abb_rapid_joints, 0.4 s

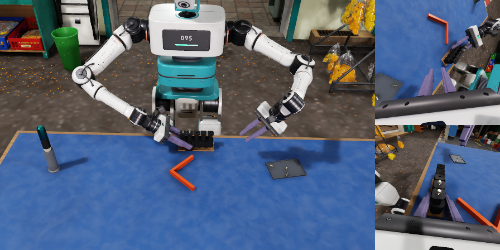R joints 56 43 -92 103 -69 28 -63, 374 25 27, -2 84 -55, 100 2 0, 41. L joints 66 57 -64 83 -67 93 -6, 448 257 145, -22 -54 -81, -44 -69 58, 24. Torso joints 343. Base. Camera 1529 54 1082, -77 -2 -64, -4 100 1
T_ROB_R: MoveAbsJ [56.0,43.5,-92.3,103.4,-69.1,27.6,-63.4], vmax, fine, tool0;
T_ROB_R: g_MoveTo 40.9;
T_ROB_L: MoveAbsJ [65.9,57.4,-63.9,82.8,-67.1,92.9,-6.4], vmax, fine, tool0;
T_ROB_L: g_MoveTo 24.2;
Set_torso [342.6];
Set_base [0.0,0.0,0.0];

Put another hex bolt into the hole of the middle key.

T_ROB_R: MoveAbsJ [55.9,43.5,-92.3,103.4,-69.1,27.5,-63.5], vmax, fine, tool0;
T_ROB_R: g_MoveTo 0.7;
T_ROB_L: MoveAbsJ [69.4,59.5,-69.8,83.9,-82.1,90.8,26.2], vmax, fine, tool0;
